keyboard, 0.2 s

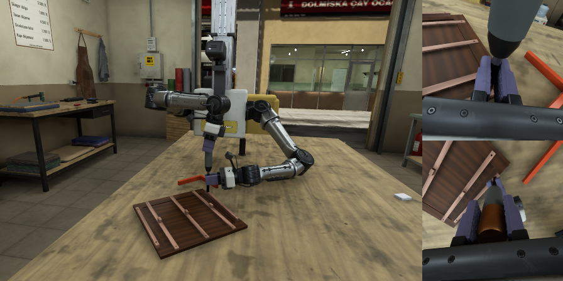R -5 264 914, -20 98 4, 15 -1 99, 30. L -3 400 914, -99 14 -1, -1 -1 100, 9. Base. Camera 1235, 1 25 97, 100 -2 0

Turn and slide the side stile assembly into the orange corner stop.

R> r1 e15 x30 L> x9
